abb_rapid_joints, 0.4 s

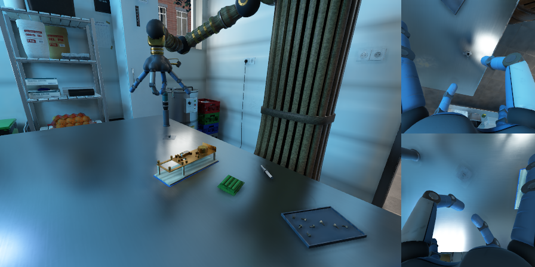R joints 71 67 -98 118 66 -94 5, 560 -334 239, 0 0 -100, 73 68 0, 30, tips 0 -25 163, 146 0 158, 0 24 163, -146 0 158. L joints 104 78 -121 110 66 -66 77, 382 610 112, 0 0 -100, -48 -88 0, 90, tips 0 54 179, 146 0 157, 0 -55 179, -146 0 157. Torso joints 473. Base. Camera 945 519 345, -57 -76 -32, -80 60 1
T_ROB_R: MoveAbsJ [71.3,67.2,-98.2,118.1,66.1,-93.6,4.8], vmax, fine, tool0;
T_ROB_R: g_MoveTo 29.6;
T_ROB_R: Set_thumb [0.0,-24.9,162.6];
T_ROB_R: Set_index [145.7,-0.1,157.6];
T_ROB_R: Set_middle [0.2,24.2,162.7];
T_ROB_R: Set_ring [-145.6,-0.1,157.7];
T_ROB_L: MoveAbsJ [103.7,78.1,-121.1,110.3,66.2,-66.4,76.6], vmax, fine, tool0;
T_ROB_L: g_MoveTo 90.0;
T_ROB_L: Set_thumb [0.0,54.3,179.0];
T_ROB_L: Set_index [146.2,0.0,157.2];
T_ROB_L: Set_middle [0.0,-55.3,179.0];
T_ROB_L: Set_ring [-146.3,0.0,157.1];
Set_torso [472.9];
Set_base [0.0,0.0,0.0];

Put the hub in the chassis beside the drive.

T_ROB_R: MoveAbsJ [71.3,67.2,-98.0,118.1,66.3,-93.7,4.9], vmax, fine, tool0;
T_ROB_R: g_MoveTo 29.7;
T_ROB_R: Set_thumb [0.0,-25.1,162.6];
T_ROB_R: Set_index [145.4,-0.1,158.0];
T_ROB_R: Set_middle [0.2,24.8,162.6];
T_ROB_R: Set_ring [-145.3,-0.1,158.1];
T_ROB_L: MoveAbsJ [101.5,79.7,-123.9,109.8,66.6,-63.1,61.3], vmax, fine, tool0;
T_ROB_L: g_MoveTo 54.6;
T_ROB_L: Set_thumb [0.0,35.2,164.8];
T_ROB_L: Set_index [146.1,0.0,156.9];
T_ROB_L: Set_middle [0.0,-37.5,167.1];
T_ROB_L: Set_ring [-146.1,0.0,156.8];
Set_torso [471.4];
Set_base [0.0,-0.1,0.0];
